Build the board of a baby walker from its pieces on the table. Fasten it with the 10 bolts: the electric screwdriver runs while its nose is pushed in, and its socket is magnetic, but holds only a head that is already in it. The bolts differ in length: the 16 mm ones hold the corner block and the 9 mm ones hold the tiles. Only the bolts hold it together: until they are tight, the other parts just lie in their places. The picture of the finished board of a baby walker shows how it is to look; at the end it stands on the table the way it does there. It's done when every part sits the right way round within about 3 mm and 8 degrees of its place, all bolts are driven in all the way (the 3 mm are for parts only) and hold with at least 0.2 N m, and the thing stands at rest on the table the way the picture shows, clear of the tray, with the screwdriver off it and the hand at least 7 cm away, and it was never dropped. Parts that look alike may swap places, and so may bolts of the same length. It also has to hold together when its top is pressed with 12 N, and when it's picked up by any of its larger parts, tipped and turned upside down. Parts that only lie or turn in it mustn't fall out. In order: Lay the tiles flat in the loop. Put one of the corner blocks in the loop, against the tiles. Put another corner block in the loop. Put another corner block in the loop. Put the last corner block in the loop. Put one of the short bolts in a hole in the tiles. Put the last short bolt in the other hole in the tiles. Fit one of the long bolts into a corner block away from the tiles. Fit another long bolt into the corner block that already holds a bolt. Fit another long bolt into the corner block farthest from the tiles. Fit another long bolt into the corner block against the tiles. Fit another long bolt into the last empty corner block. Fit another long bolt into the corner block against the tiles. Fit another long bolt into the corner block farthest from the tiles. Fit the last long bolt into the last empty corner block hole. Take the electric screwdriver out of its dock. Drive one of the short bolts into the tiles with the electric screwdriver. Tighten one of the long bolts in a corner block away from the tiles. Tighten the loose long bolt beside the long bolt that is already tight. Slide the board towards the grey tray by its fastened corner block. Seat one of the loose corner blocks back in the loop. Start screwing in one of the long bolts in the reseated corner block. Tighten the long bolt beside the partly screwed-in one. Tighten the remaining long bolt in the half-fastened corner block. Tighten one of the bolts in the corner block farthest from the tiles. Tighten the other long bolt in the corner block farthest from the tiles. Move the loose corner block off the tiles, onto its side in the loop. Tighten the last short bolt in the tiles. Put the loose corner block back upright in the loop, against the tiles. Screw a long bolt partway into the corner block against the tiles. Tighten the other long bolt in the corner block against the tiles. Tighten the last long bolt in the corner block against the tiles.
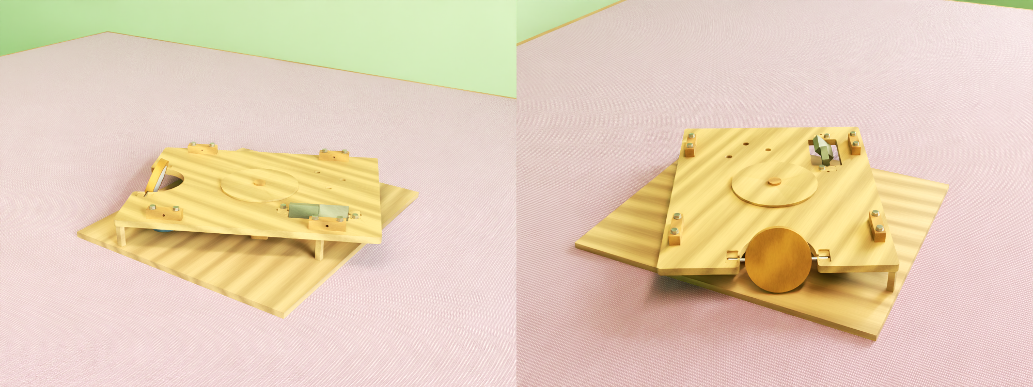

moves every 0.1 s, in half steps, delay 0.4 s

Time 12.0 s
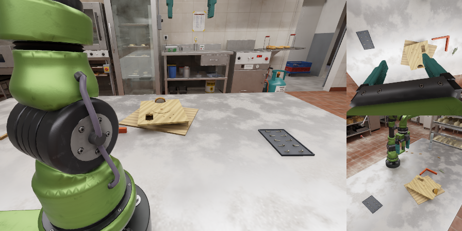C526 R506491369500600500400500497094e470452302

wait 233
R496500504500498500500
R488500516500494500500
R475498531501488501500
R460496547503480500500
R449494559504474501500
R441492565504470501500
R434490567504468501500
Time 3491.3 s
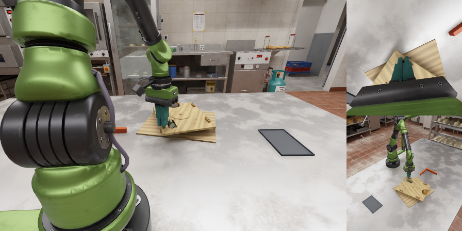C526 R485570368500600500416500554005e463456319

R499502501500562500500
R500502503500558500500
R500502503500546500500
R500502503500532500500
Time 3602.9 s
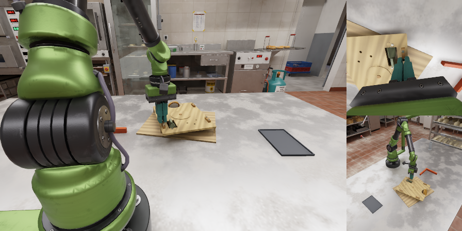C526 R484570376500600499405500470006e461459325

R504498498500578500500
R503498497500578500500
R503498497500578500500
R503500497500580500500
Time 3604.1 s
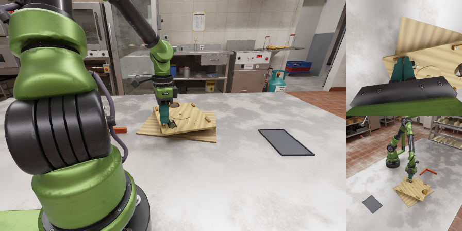C526 R486570375500600500487500599006e449462329

hold
R500500500500492500500
R499502501500478500500
R500502503500458500500
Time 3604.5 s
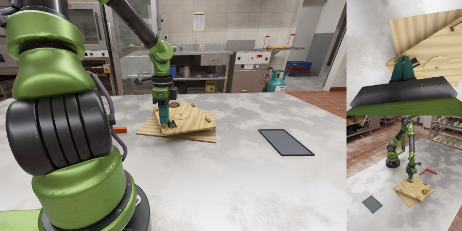C526 R486570375501600500516500599011e446464330

R500500503500438500500
R500500503500426500500
R500500503500422500500
R499500501500422500500
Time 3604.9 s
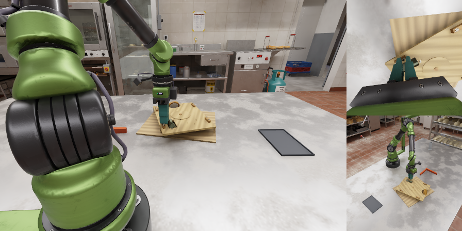C526 R486570375501600499509500600011e447463329

R497500503500422500500
R496500504499422501500
R496500504499422501500
R496500502500422500500
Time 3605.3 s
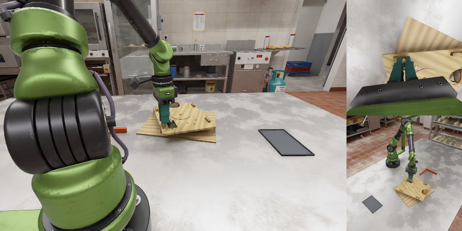C526 R486570376501600500460500592011e452462328

R496500502500422500500
R496500502500422500500
R496498502500422500500
R497498500500422500500e510498495
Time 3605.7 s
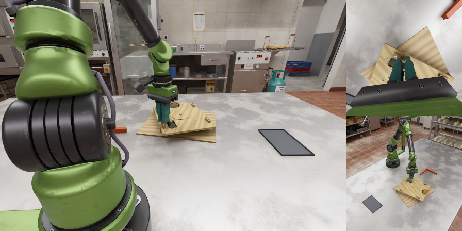C526 R485570376500600500416500555011e457460327

R497500497500422500500
R497500497499422501500
R497500497499422501500
R496500499500422500500
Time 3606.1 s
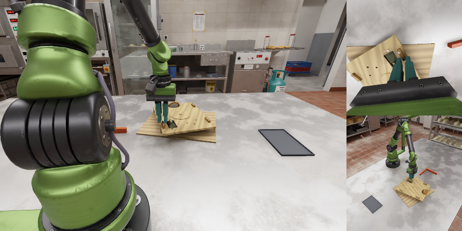C526 R484570377500600500400500500011e460459325

R497500497500420500500
R498500496500420500500
R500500494500422500500
R498500496500422500500
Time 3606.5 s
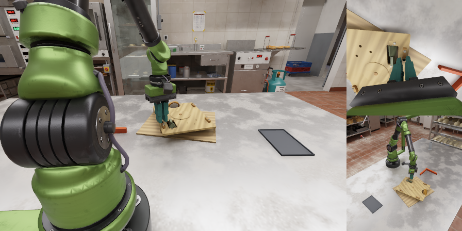C526 R484570376500600499416500445011e463459325

R500502497500422500500
R500502497500422500500
R500500497500422500500
R500498497500430500500
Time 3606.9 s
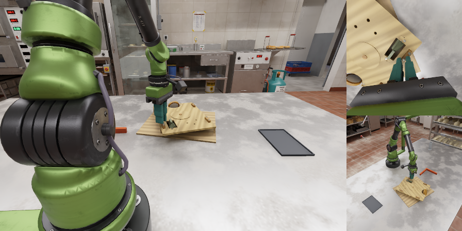C526 R483570375500600500461500408011e466458323

R500498497500444500500
R500500497499464501500
R501500499500484500500
R500500500500496500500
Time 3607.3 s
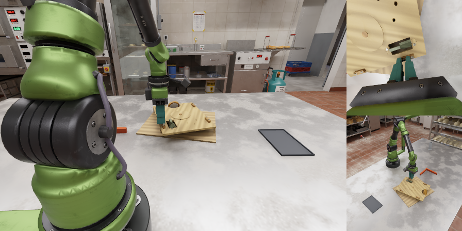C526 R483570375500600500517500401011e469458322

hold
hold
hold
hold
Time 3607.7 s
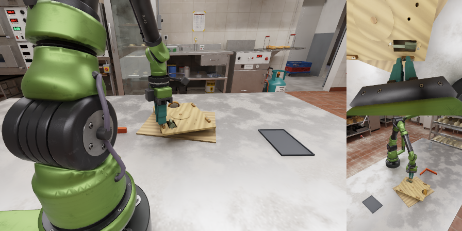C526 R483570374500600500545500411011e470458321

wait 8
R500500500500500500497
hold
hold
R500500500500500500508
R500500500500500500497
hold
hold
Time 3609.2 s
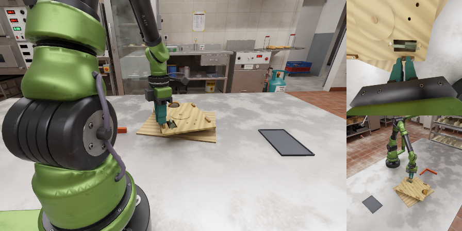C526 R483570374500600499545499411011e470458321

R500500500500500500497
hold
hold
R500500500500506500500
